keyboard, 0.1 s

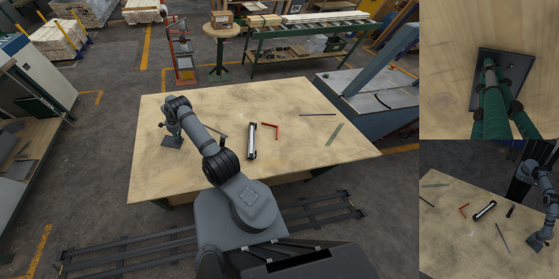R -229 851 580, 0 100 -1, 66 0 -75, 9. Base. Camera 867, 0 83 56, 100 0 0

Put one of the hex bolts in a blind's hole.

> r9 x1
